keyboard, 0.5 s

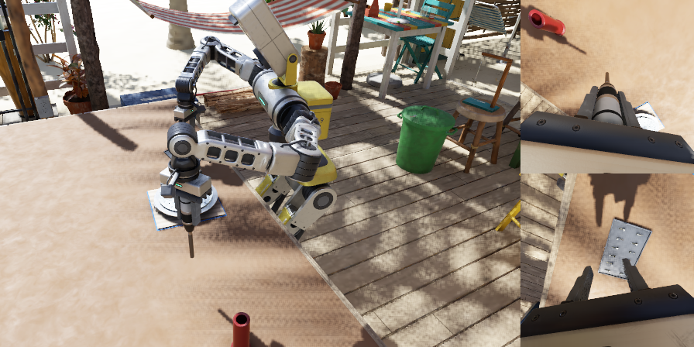R -266 773 1441, 0 100 1, -41 1 -91, 52. L -149 619 732, 1 100 -1, -88 1 47, 33. Base. Camera 873, 2 55 83, 100 -4 0

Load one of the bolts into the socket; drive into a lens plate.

R> a40 f37 s42 q35 x43 L> a17 r3 w105 e2 x10
